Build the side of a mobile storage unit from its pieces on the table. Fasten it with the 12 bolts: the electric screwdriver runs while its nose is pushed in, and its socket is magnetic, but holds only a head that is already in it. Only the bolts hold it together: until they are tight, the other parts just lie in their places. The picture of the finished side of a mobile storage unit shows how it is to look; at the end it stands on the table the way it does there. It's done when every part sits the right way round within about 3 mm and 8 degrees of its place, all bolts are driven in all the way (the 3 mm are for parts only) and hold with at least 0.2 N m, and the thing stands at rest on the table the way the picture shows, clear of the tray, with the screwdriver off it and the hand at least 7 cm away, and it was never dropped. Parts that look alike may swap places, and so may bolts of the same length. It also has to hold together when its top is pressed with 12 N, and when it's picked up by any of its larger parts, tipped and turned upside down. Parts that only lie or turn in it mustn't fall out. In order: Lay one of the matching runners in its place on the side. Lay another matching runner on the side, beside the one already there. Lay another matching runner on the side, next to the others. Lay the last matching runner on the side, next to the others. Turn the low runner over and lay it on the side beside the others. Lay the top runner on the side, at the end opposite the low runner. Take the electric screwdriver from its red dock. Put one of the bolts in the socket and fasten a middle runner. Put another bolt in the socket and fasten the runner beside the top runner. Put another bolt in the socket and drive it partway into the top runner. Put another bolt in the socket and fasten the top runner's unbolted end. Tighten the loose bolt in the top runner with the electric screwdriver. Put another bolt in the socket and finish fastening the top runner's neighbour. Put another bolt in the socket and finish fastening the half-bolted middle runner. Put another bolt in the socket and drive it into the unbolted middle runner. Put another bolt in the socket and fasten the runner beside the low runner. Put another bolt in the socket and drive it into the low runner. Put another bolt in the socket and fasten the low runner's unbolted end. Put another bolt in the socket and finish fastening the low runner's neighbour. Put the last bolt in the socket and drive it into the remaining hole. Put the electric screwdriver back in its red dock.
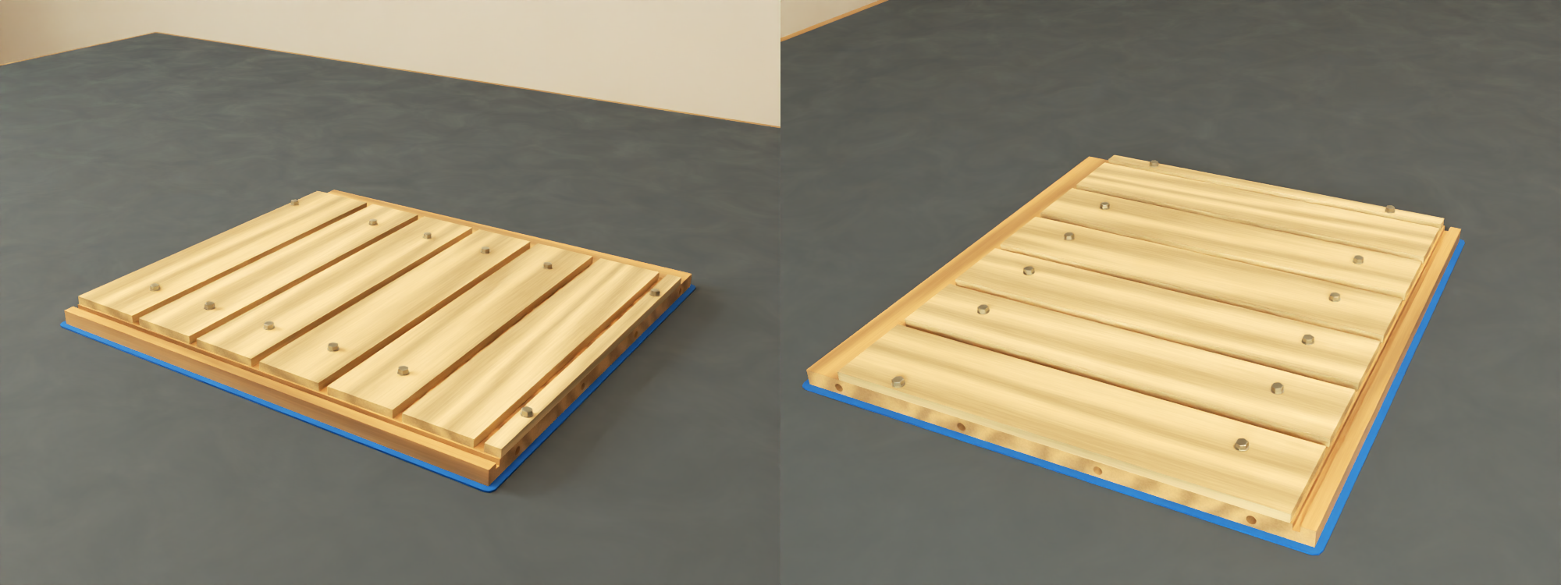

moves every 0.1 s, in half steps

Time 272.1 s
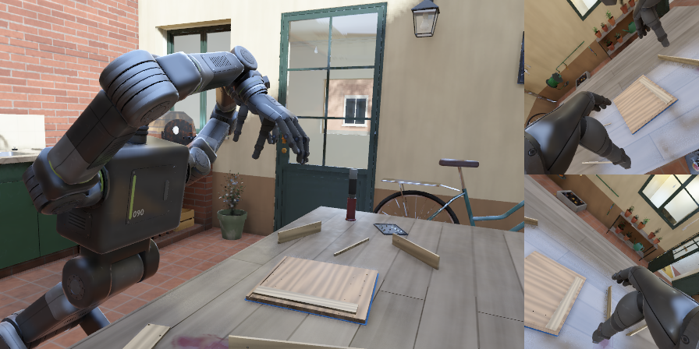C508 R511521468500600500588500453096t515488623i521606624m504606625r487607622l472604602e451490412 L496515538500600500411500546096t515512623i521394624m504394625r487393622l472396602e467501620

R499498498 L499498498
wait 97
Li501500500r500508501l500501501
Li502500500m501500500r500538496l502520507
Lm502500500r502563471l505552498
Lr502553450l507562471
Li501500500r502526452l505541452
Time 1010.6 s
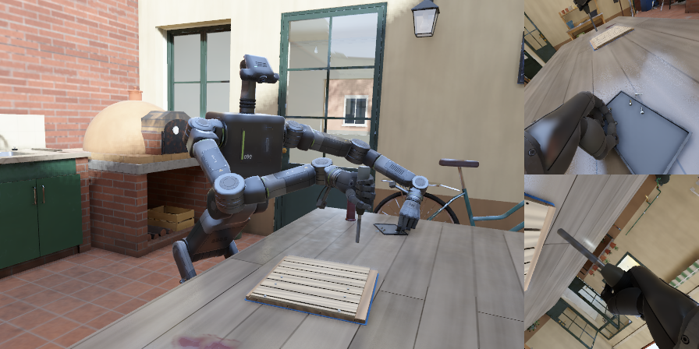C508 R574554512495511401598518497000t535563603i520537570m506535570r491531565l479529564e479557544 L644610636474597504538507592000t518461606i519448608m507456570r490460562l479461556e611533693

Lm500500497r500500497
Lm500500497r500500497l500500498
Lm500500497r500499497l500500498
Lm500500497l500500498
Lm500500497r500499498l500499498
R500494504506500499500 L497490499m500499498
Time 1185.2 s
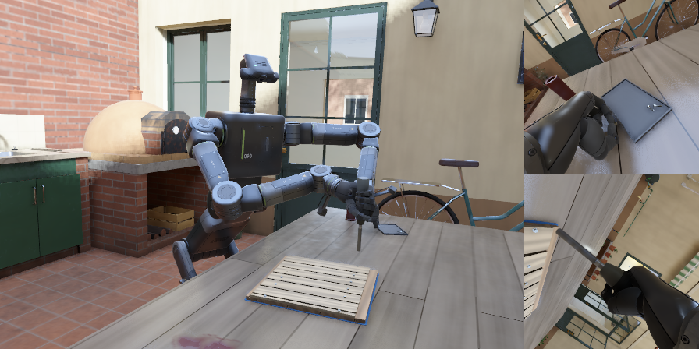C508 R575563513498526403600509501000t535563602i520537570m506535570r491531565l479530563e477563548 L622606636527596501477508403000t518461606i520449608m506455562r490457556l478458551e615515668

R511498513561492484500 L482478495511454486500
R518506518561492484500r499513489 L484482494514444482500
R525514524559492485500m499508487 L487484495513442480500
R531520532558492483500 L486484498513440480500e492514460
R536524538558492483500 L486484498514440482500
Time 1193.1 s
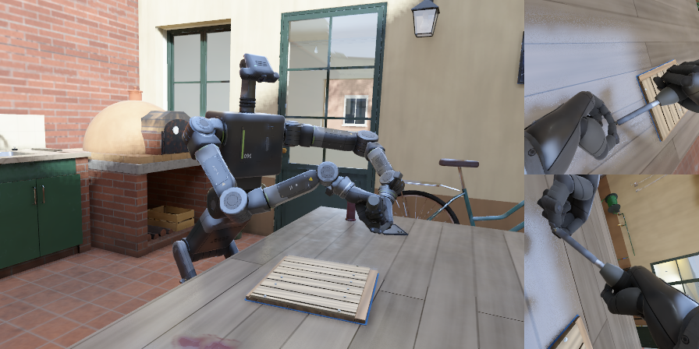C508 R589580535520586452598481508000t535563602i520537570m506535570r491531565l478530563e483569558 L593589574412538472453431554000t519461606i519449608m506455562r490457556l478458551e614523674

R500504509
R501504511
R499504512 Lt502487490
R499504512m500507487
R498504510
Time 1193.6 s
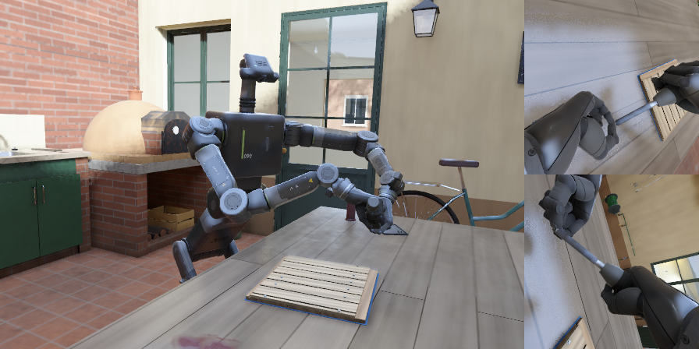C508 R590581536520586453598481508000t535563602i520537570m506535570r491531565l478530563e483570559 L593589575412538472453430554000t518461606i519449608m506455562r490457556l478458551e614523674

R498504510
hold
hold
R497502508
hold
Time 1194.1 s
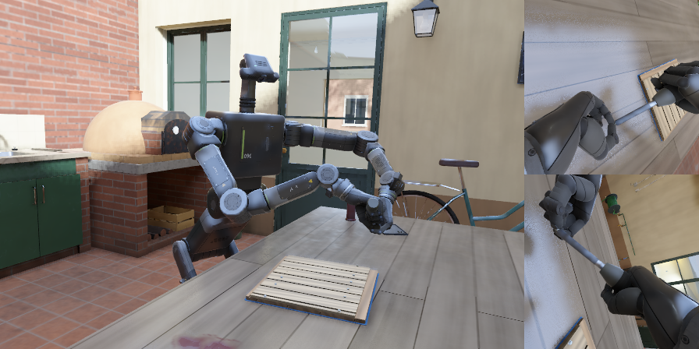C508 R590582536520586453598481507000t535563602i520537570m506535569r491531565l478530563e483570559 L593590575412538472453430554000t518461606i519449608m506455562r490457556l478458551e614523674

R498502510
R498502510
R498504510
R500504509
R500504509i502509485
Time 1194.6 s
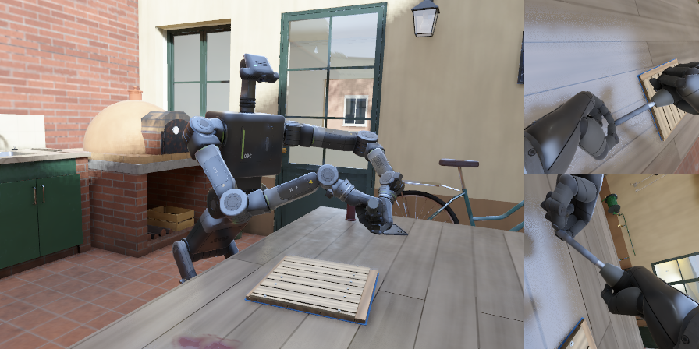C508 R590583537520586453598481507000t535563603i520537570m506535569r491531565l478530563e483570560 L593590575412538472453430554000t518461606i519449608m506455562r490457556l478458551e614523674

hold
R496500506m500508488
R496494500r498513489
R496490495
R496488495
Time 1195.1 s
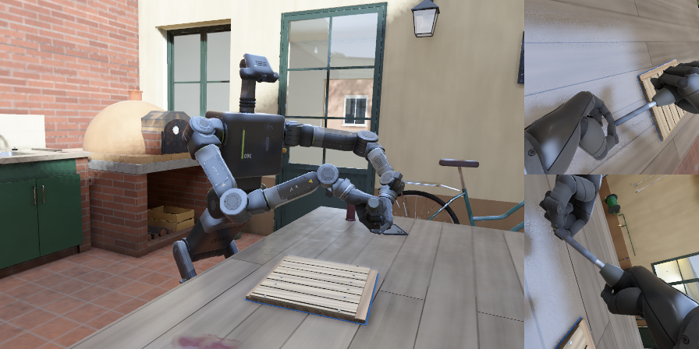C508 R590582536520586453598481508000t535563603i520537570m505535570r491531565l478530563e483570559 L593589575412538472453430554000t518461606i519449608m506455562r490457556l478458551e614523674

R495490498
R496492500498500501500
hold
Rl500512485
hold
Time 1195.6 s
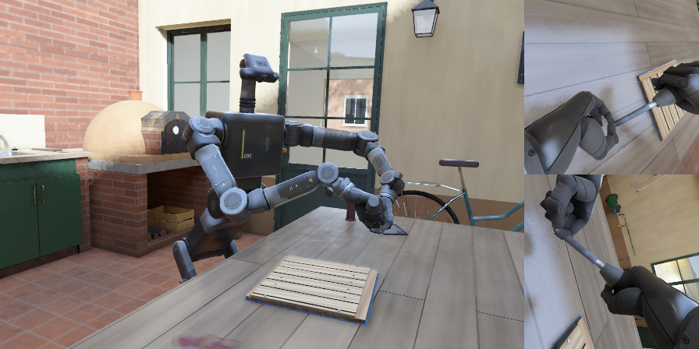C508 R590581536520586452598482508000t535563603i520537570m505535570r491531565l479530563e483570559 L593589574412538472453431554000t518460605i519449608m506455562r490457556l478458551e614523674

hold
Ri501509485
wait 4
Rr499513489
R498496501
hold
L496498500t502490493i501508495
R496494500l499511486 Lt501496498i501503499
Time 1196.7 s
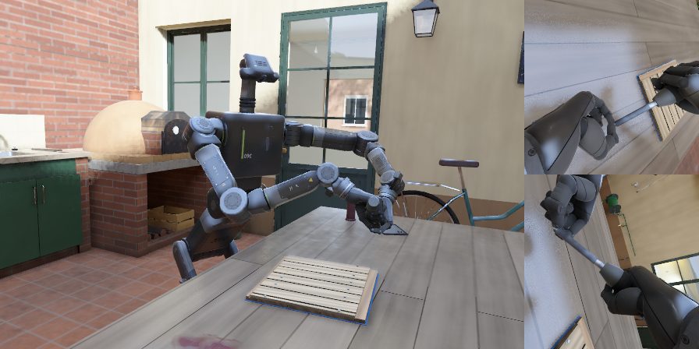C508 R590581536520586453598482508000t535563602i520537570m505535570r491531565l479530563e483569558 L593589574412538472453431554000t518459604i521449608m506455562r490457556l478458551e614523674

R496494500 Lt499503501i498497500m500501502r500501501l500501501
R496492497 Lt499508502i495490501m500501506r500500503
R497488493 Lt500508502i497490500r500501504l500502505
R493484486 Lt500507502m500500506r500502507l500501504
R489482481 L499498503t500502500m500500502l501502504
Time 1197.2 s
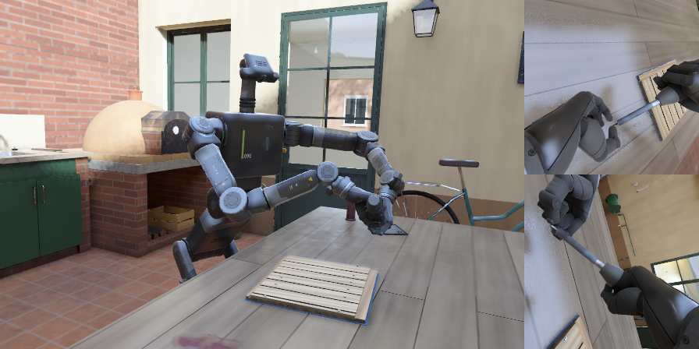C508 R589580534520586452598482508000t535563602i520537570m505535570r491531565l479530563e483569558 L592589574412538472453431554004t518467607i518440608m506456569r490458561l478460555e614523674

R473478477493502503500m500507487 L509504518496506497500t500503500i500496500m500500502r500500503l501501503
R454474478483502506500 L521512539492514493500m500500502r500500502
R431474482469504509500 L533514549482530486500t500502500r500500502l500500502
R415476486457506512500 L539510548475544481500m500500504
R404476491453506514500 L545510547470550479500r500501501l500500501
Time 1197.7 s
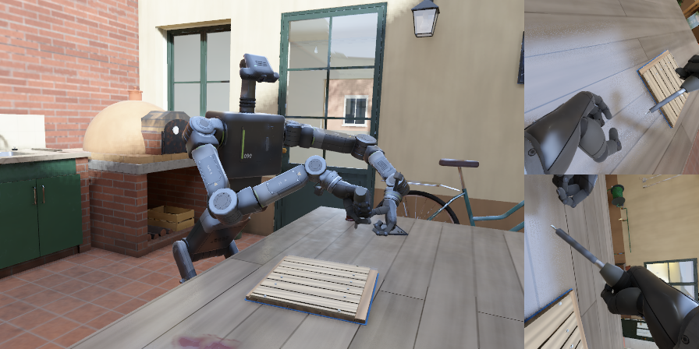C508 R576574528514574435599489509000t535563602i520537570m505535570r491531565l479530563e474570553 L599592583411543485460442571009t517470607i518436608m506456572r490459565l479461559e614528679

R399474493452508515500 L548510548470552479500
R397474490452508515500l499511485 L547510551469554477500e497518490
R398476487452508515500 L546510549469554477500
R397478485452508515500e423494475 L548508548469554477500
R398480487452508515500 L547506546470552479500
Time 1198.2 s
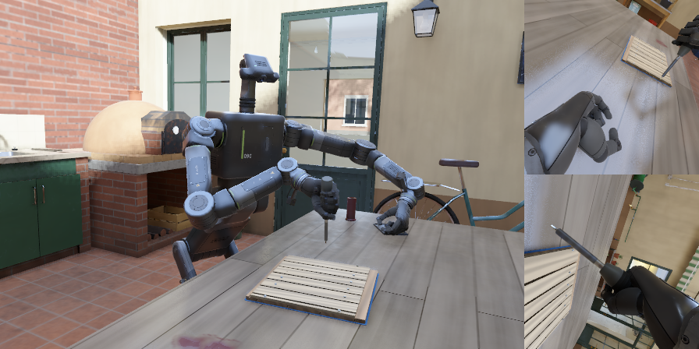C508 R552567525503544410600503505000t535563602i520537570m505535569r491531565l478530563e454571547 L611596596419558509487467594009t517470607i518436608m506456574r490460566l479461559e613533677

R404484486452508515500 L550506547469552477500
R417492489454508516500 L548506548469552477500
R440506496469506510500 L546504549469554477500
R463518502 L544504550470554479500
R482516504 L545504552472554478500
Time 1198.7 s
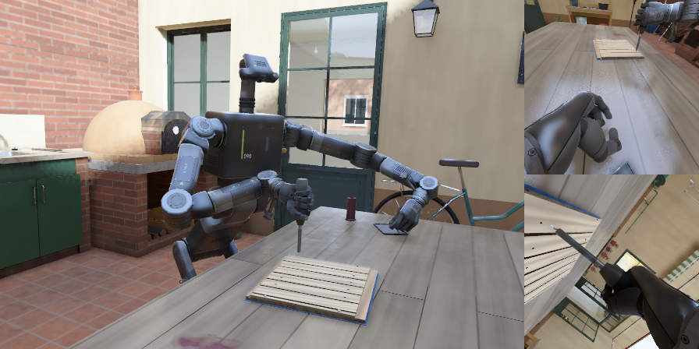C508 R531566522496509400599514497000t535563602i520537570m505535569r491531565l478530563e438571546 L626598610443578525534495594009t517470607i518436608m506456574r490460566l479461559e612536669

L547504551469552477500
R497498499 L545508552469552477500e499494474
L541510553471554476500
L540510556471554476500
L539510552472550478500
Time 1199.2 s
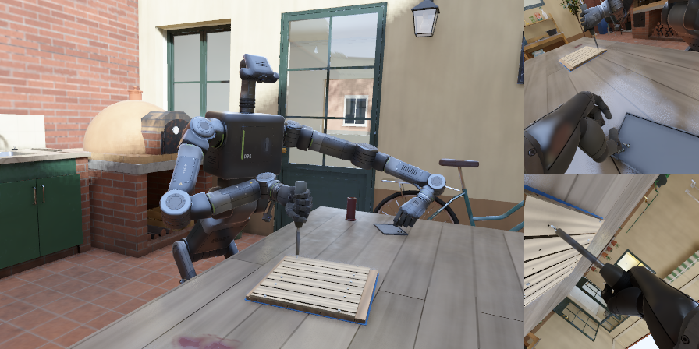C508 R531567522495509401599514496000t535563602i520537570m505535569r491531565l478530563e437571547 L638601623469593522570507571009t517470607i518436608m506456574r490460566l479461559e612535664

L526508536480534487500
hold
Rr498512489 L498498501499504498500
hold
hold
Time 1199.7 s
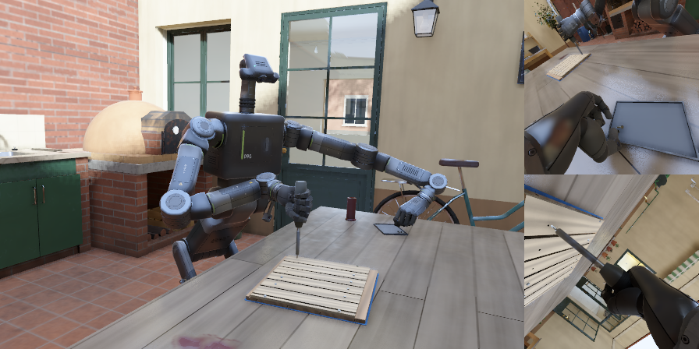C508 R531567522495509401599514496000t535563602i520537570m505535569r491531565l478530563e437571547 L644603628481597516584508554009t517470607i518436608m506456574r490460566l479461559e611536663

L498496501
hold
hold
hold
Rm500508488
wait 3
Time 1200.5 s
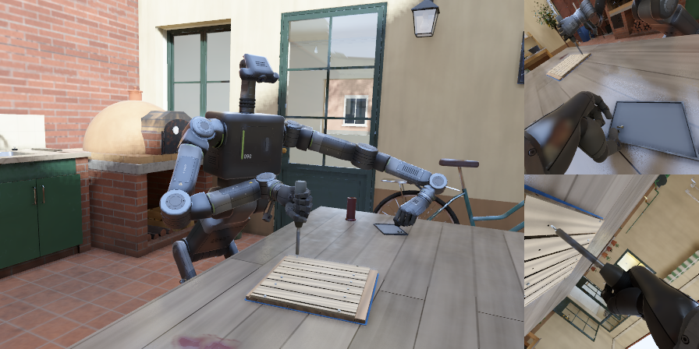C508 R531567522495509401599514496000t535563602i520537570m505535569r491531565l478530563e437571547 L644603628481597516584508554009t517470607i518436608m506456574r490460566l479461559e611536663

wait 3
Rr499513489
R497498499
R496500495
R495504494
R496506497
R498506501
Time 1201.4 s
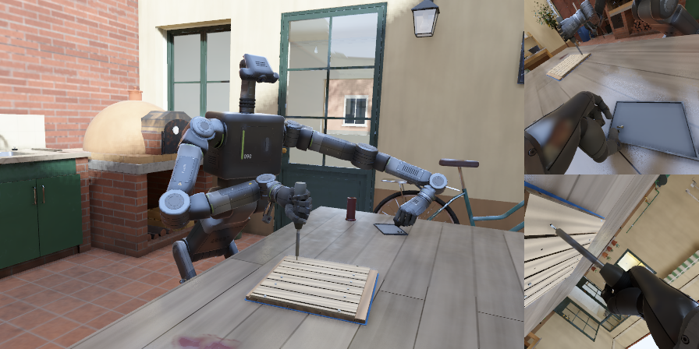C508 R530568521495509401599514496000t535563602i520537570m505535569r491531565l478530563e437571547 L644603628481597516584508554009t517470607i518436608m506456574r490460566l479461559e611536663

R499506503
R496506502
R496506502
R496506502
R498506501
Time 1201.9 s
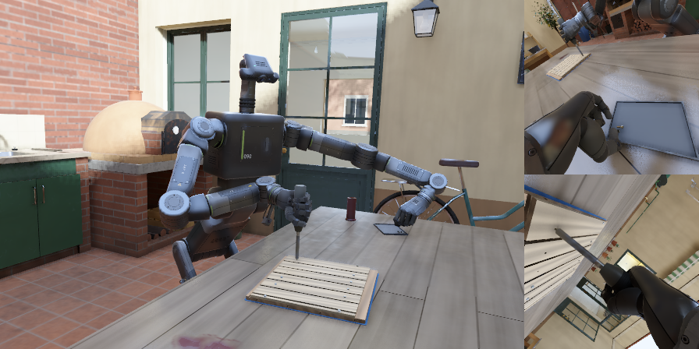C508 R530570522495509400599514496000t535563602i520537570m505535569r491531565l478530563e436572547 L644603628481597516584508554009t517470607i518436608m506456574r490460566l479461559e611536663

R498496501
hold
hold
hold
Rl500511485
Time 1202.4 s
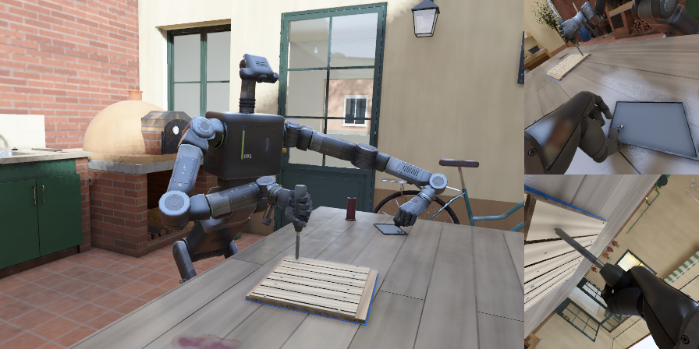C508 R530570521495509401599515496000t535563602i520537570m505535569r491531565l478530563e436572547 L644603628481597516584508554009t517470607i518436608m506456574r490460566l479461559e611536663

hold
R496498500
R497502499
R496508497
R496510497
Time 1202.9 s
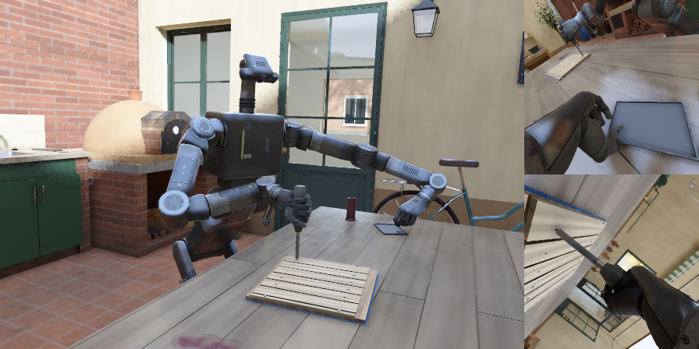C508 R530570521495509401599514497000t535563602i520537570m505535569r491531565l479530563e436572548 L644603628481597516584508554009t517470607i518436608m506456574r490460566l479461559e611536663

R496508497502500499500
hold
R497506499
Rr498513489
R497506499
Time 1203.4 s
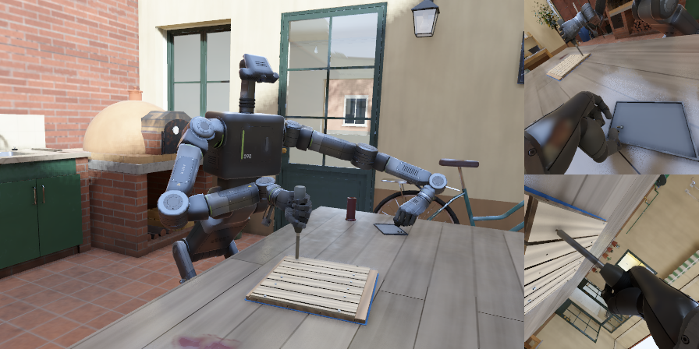C508 R530571521495510401599514497000t535563602i520537570m505535569r491531565l479530563e435572548 L644603628481597516584508554009t517470607i518436608m506456574r490460566l479461559e611536663

hold
R498508501
Rl499511485
R498506501
hold
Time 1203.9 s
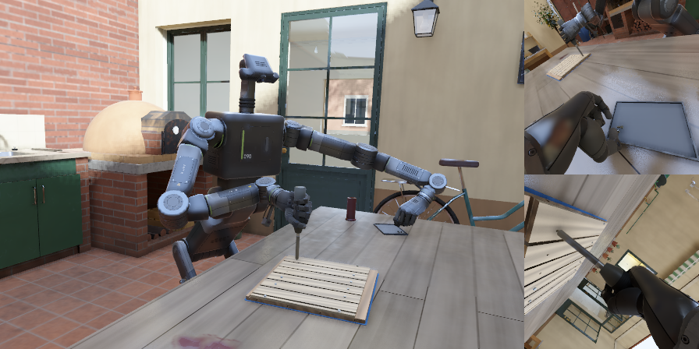C508 R530571521495510401599514497000t535563602i520537570m505535569r491531565l478530563e435572548 L644603628481597516584508554009t517470607i518436608m506456574r490460566l479461559e611536663

hold
R496508502
hold
hold
hold
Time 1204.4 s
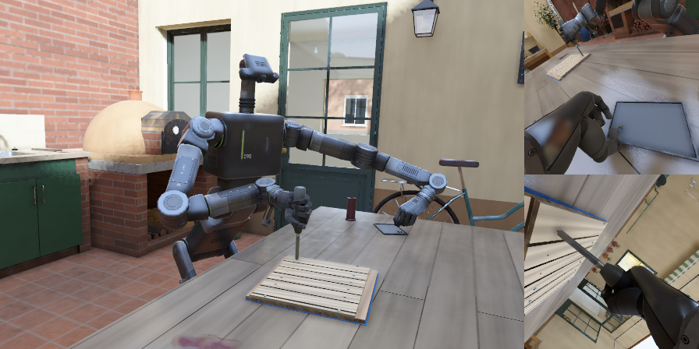C508 R530571521495510401599514497000t535563602i520537570m505535569r491531565l478530562e435572548 L644603628481597516584508554009t517470607i518436608m506456574r490460566l479461559e611536663

hold
hold
hold
R498508501
hold
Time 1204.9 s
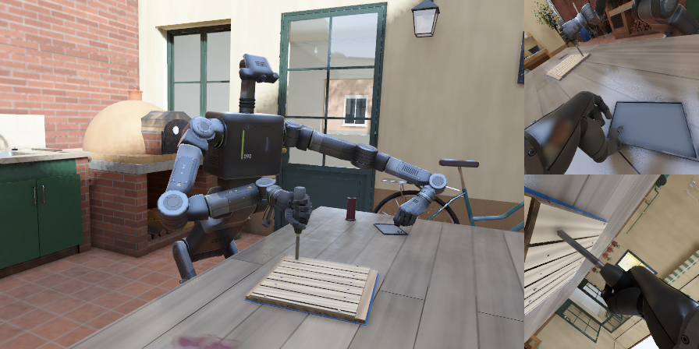C508 R530572521495510401599514497000t535563602i520537570m505535569r491531565l478530563e435572548 L644603628481597516584508554009t517470607i518436608m506456574r490460566l479461559e611536663

hold
hold
hold
hold
Rr499513490
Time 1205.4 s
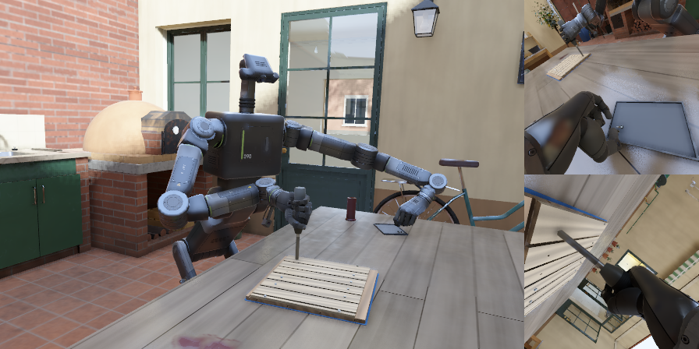C508 R530572521495510401599514497000t535563602i520537570m505535569r491531565l478530562e435572548 L644603628481597516584508554009t517470607i518436608m506456574r490460566l479461559e611536663

hold
R497508499
hold
Rr499513489
R496506502
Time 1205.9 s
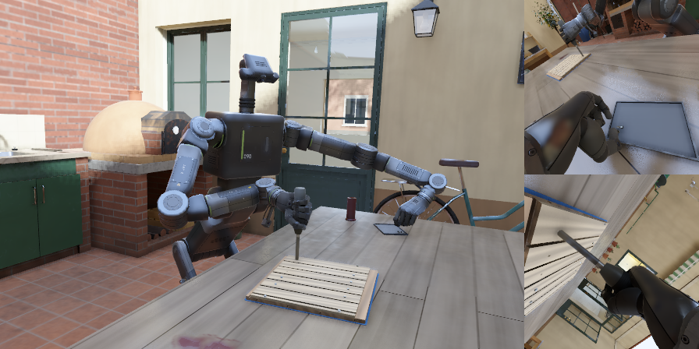C508 R530572521496511401599514497000t535563602i520537570m505535569r491531565l478530563e435572548 L644603628481597516584508554009t517470607i518436608m506456574r490460566l479461559e611536663

hold
hold
R498508501
hold
Rl500511485
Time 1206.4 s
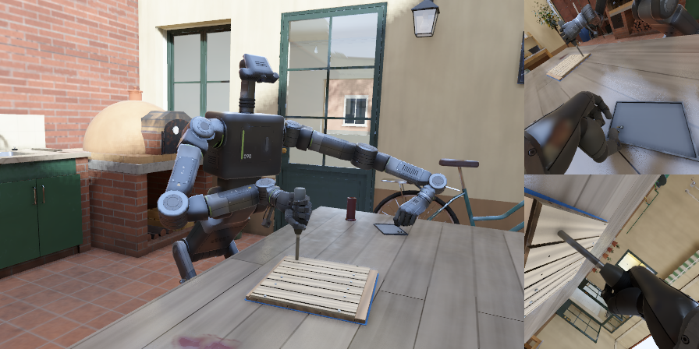C508 R530572521495511401599514497000t535563602i520537570m505535569r491531565l478530563e435572548 L644603628481597516584508554009t517470607i518436608m506456574r490460566l479461559e611536663

hold
hold
hold
hold
R498508501
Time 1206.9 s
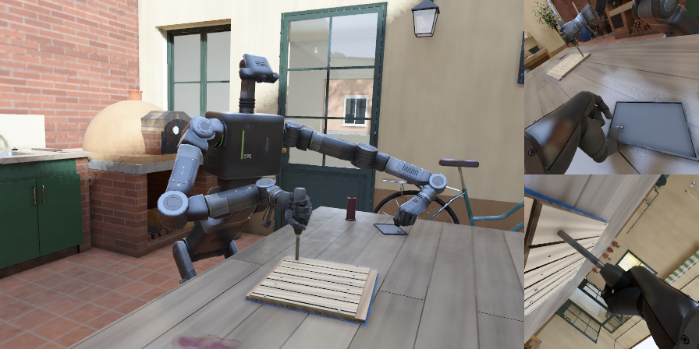C508 R530572521495510401599514497000t535563602i520537570m505535569r491531565l479530563e435572548 L644603628481597516584508554009t517470607i518436608m506456574r490460566l479461559e611536663

hold
hold
Rr498512489l500511485
R497506499
hold
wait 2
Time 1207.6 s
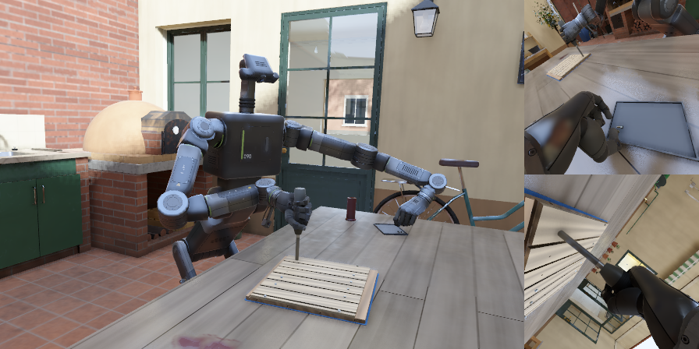C508 R530572521496511401599514497000t535563603i520536569m505535570r491531565l479530563e435572548 L644603628481597516584508554009t517470607i518436608m506456574r490460566l479461559e611536663

Re508630681
R498502501l499511485
R487500502r499512488
R491484504m501507487
R497466504
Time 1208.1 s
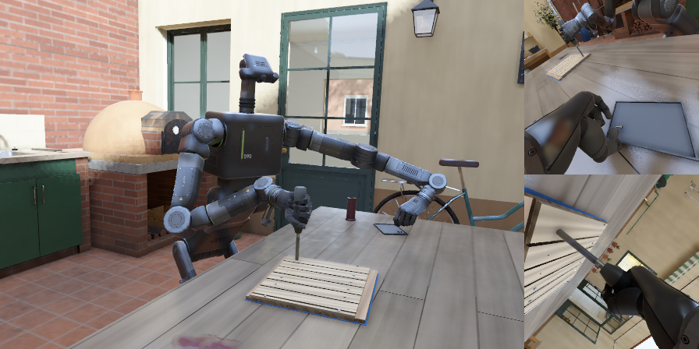C508 R530571521496510401599515498000t535563603i520536569m505536570r491531565l478530563e437588570 L644603629481597516583508555009t517470607i518436608m506456574r490460566l479461559e611536663

R496458502
R495472503
R496490502
hold
hold
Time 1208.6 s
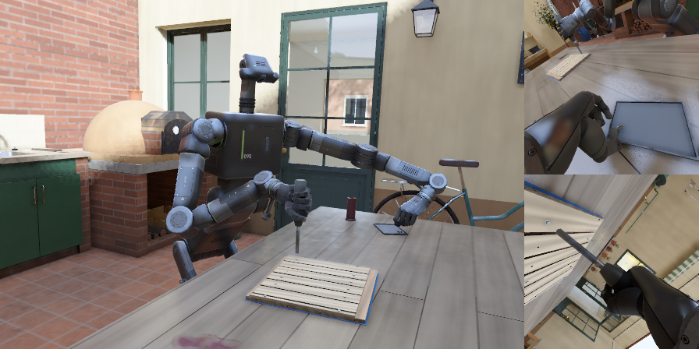C508 R530566522495509401599514497000t535563603i520536569m506535570r491531565l478530563e439588568 L644603628481597516584508554009t517470607i518436608m506456574r490460566l479461559e611536663

Rm500507487
hold
hold
hold
hold
Ri501510486
hold
Rl499511484
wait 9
Ri501510487
hold
hold
hold
Rl500511484
Rm500507486
hold
hold
hold
Rr499513489
hold
hold
hold
hold
hold
hold
Rm500507487
hold
hold
hold
L494502505
Rl499511485 L486512516
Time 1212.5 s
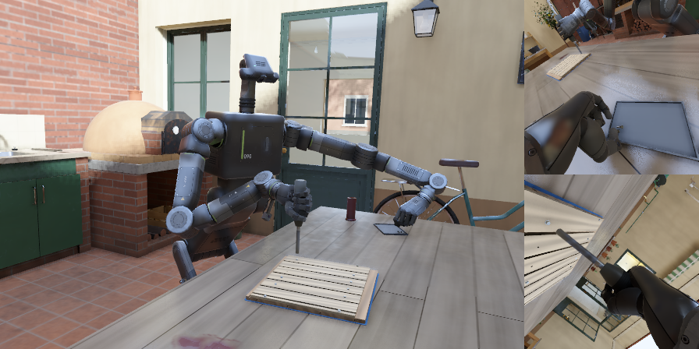C508 R530566521495509401599514497000t535563603i520536569m505535569r491531565l479530562e439588568 L643604628481597516584508554009t517470607i518436608m506456574r490460566l479461559e611536663

Rr498512489 L483520519502498499500
L487524515
L494520505
L496510500
hold
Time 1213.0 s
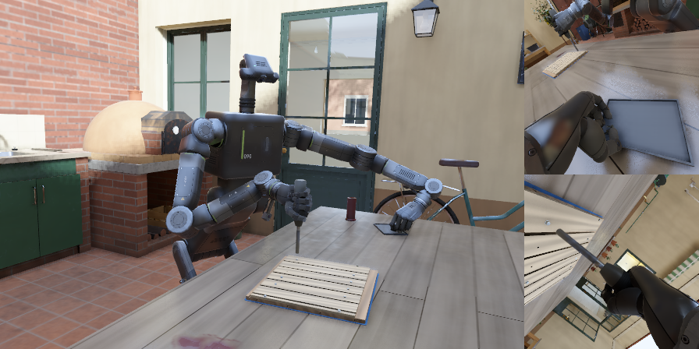C508 R530566522495509401599514497000t535563603i520536569m505535569r491531565l478530562e439588568 L641609631481597517583507555009t517470607i518436608m506456574r490460566l479461559e611538668

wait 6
Rr499512489
hold
hold
hold
hold
hold
L498498501
L501500502
L501504502
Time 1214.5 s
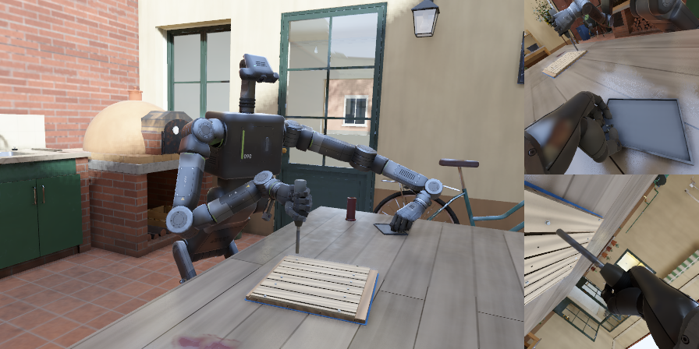C508 R530566522495509401599514497000t535563603i520536569m505535569r491531565l478530562e439588568 L642609631481597517583507555009t517470607i518436608m506456574r490460566l479461559e611538667

L499506503
L498496501
Rl500511484 L496496502
hold
hold
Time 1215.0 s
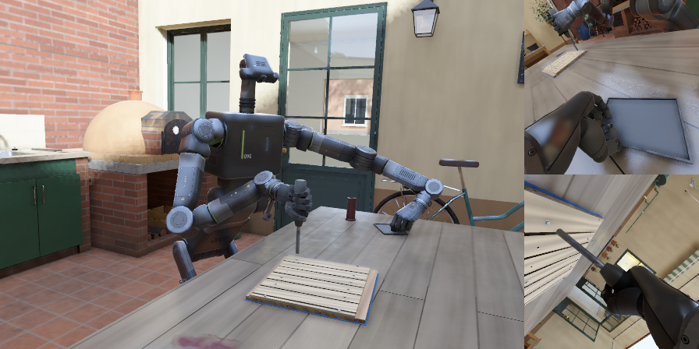C508 R530566522495509401599514497000t535563603i520536569m505535569r491531565l479530562e439588568 L642610631481597517583507555009t518470606i518436608m506456574r490460566l479461559e611538667

hold
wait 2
L496498502t500495500i500505500
L496500502
L496500502497500499500i500505500
Li501505500
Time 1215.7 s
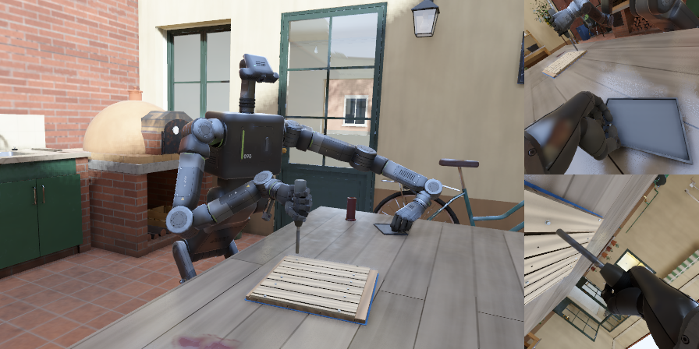C508 R530566522495509401599514497000t535563603i520536569m505535569r491531565l479530562e439588568 L642610632481597516583507555002t518466606i518441608m506456574r490460566l479461559e611538668

Li501505500
Ri501510488 Lt500498500i501505500
Lt500497500i500505500
Lt500497500
Lt500497500
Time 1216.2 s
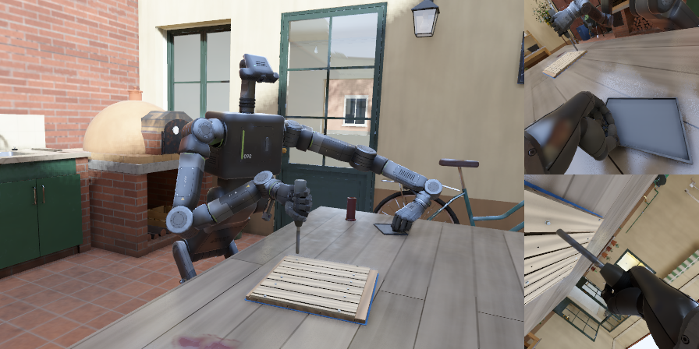C508 R530566522495509401599514497000t535563602i520537570m505535570r491531565l479530562e439588568 L642610632481597516583507555000t518463607i519448608m507456574r490460566l479461559e611538668

Lt499496500
Lt499495499i500501499
Lt500495499
Rl499511485 Lt501498498i501503498m500500499r500500499l500499500
Lm500500497r500500498l500499498
Lr500500497l501499498
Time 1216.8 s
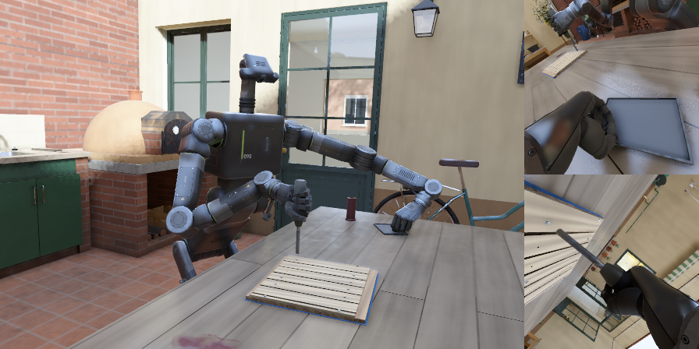C508 R530566521495509401599514497000t535563602i520537570m505535570r491531565l478530562e439588568 L642610632481597516583507555000t518460606i519448608m507456573r490460565l478461558e611538668

Lt500499499m500500498
Lt500500499i500500499
Ri502510487 Lt500504500i499495500m500500501r500500501l500500501
Lt500507502i499491500m500500503r500500502l500500502
Lt500507502i499491500m500500502
Ri501510487 Lt500506501i499494500m500500502r500500502
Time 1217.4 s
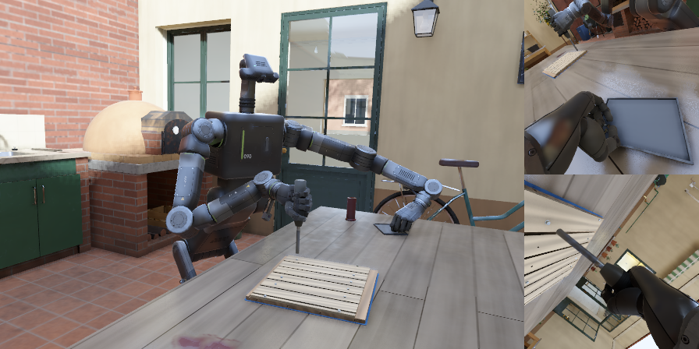C508 R530566522495509401599514497000t535563602i520537569m505535570r491531565l478530562e439588568 L642610632481597516583507555003t518466607i519440607m507456574r490460565l479460559e611538668

Rm500507488r499512488 Lt499504500l500501501
hold
Lt499503500
hold
hold
Lt499501500
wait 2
Rr498512489 L499494498
Rm500507487 L504476489
L506460481t500500501
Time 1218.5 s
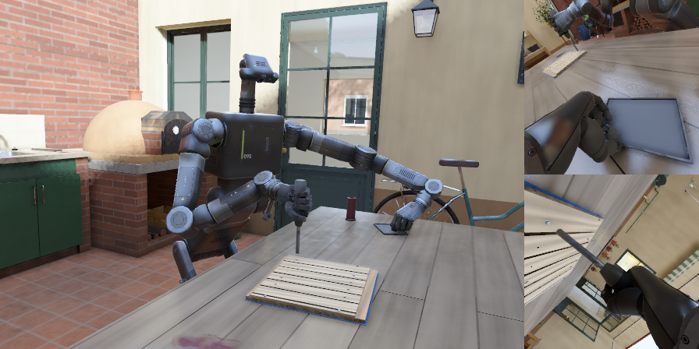C508 R530566522495509401599514497000t535563602i520537569m505535570r491531565l478530562e439588568 L642609631481597516583507555007t517469605i518438608m507456575r490460566l479461560e611538667

L510450480t501499501
L507456483
L502472490t500499500
hold
hold
